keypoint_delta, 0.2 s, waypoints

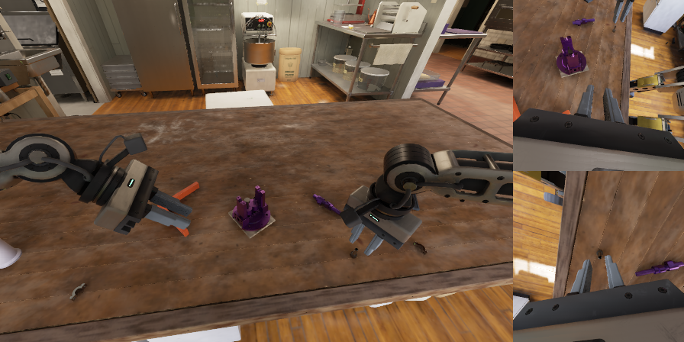R 229 410 241, 0 100 -1, -61 0 80, 25. L -137 315 240, 70 71 9, 12 0 -99, 19. Base. Camera 471, 0 65 76, 100 0 0

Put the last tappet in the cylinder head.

R498505502500500500500500500 L500500500500500500500500500 B500500500
